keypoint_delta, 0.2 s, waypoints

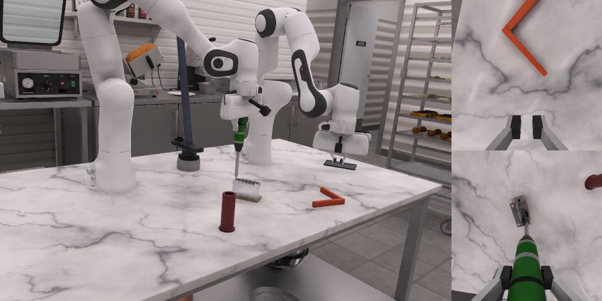R 65 241 1297, 1 100 0, -58 1 -81, 35. L 452 366 1409, 0 100 0, -94 0 35, 14. Camera 1257, 2 25 97, 100 -6 0

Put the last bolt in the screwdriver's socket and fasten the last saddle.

R500500499480501471521501528 L500500500
